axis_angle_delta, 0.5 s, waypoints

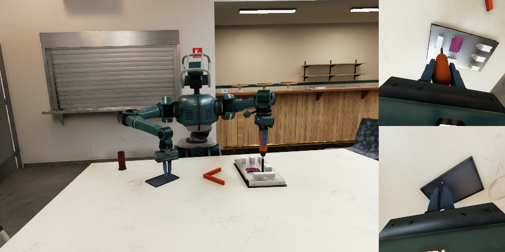R 505 -207 35, 0 0 -100, 34 -94 0, 9. L 586 251 201, -1 0 -100, -100 5 1, 34. Base. Camera 1564 -148 467, -98 6 -18, 6 100 -4

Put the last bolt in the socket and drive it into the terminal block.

right position: 0.0 0.0 0.0; gripper: 1.0
left position: 0.1 0.1 -0.3; rotation: -0.54 0.80 -0.28 0.2; gripper: 0.0
base: 0.0 0.0 0.0
